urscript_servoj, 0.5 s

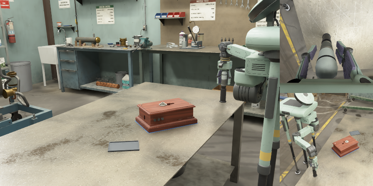R joints 99 101 -82 72 -82 101 -111, 508 -538 909, 0 0 -100, 100 -9 0, 60. Torso joints 589. Base. Camera -55 1309 1359, 55 -79 -27, -82 -57 -3
servoj([1.7261, 1.7631, -1.4299, 1.2489, -1.4292, 1.7644, -1.9342])
rq_move(128)
set_torso([0.589])
set_base([0.000, 0.000, 0.0000])

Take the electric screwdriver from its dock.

servoj([1.7270, 1.7630, -1.4298, 1.2502, -1.4290, 1.7639, -1.9267])
rq_move(215)
